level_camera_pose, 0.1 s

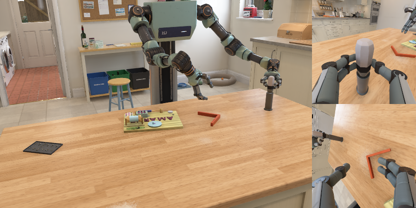R 252 441 1381, 61 77 21, -54 59 -60, 65, tips 0 -42 145, 12 40 146, -12 40 147. L 649 468 1549, -38 28 -88, -92 1 40, 28, tips 0 22 145, 12 -22 146, -12 -22 146. Base. Camera 617, -1 34 94, 100 4 0
R563610595561577521446559440065t500500500i500500500m500500500 L662617637462528412408501540028t500500500i500500500m500500500 B500500500

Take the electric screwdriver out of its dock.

R563610595561577521446559440066m500501500 L662617637462528412408501540013t500469484i500526490m500525490
